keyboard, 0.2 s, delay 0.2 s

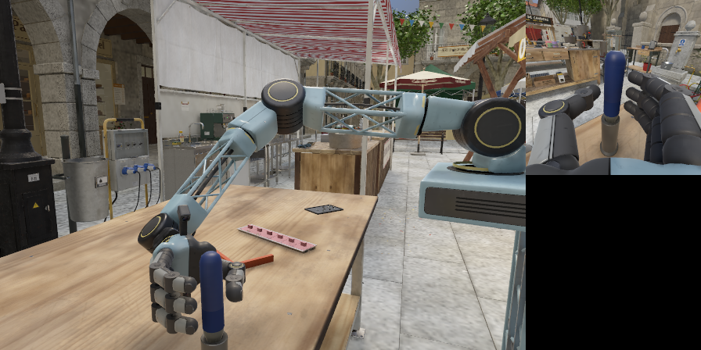R -77 254 469, 47 0 -88, -88 0 -47, 44, tips 0 -35 176, 30 32 178, 0 32 178, -30 32 178. Base. Camera 1177, 0 16 99, 100 0 0

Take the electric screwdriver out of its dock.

> x3 thumb 0 3 0 index 0 -4 0 middle 0 -3 0 ring 0 -4 0
